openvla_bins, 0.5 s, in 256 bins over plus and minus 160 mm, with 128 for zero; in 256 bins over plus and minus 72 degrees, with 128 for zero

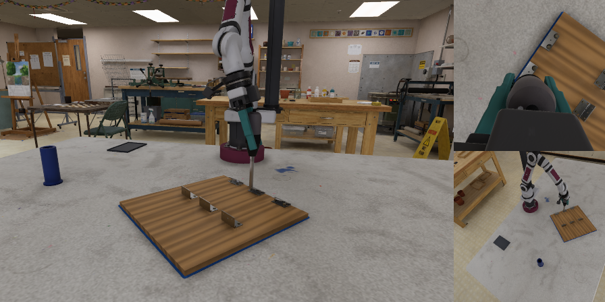R 70 -20 684, 28 95 13, -37 23 -90, 38. Camera 295, 2 -97 -26

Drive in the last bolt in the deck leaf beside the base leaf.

126 127 126 128 128 128 89
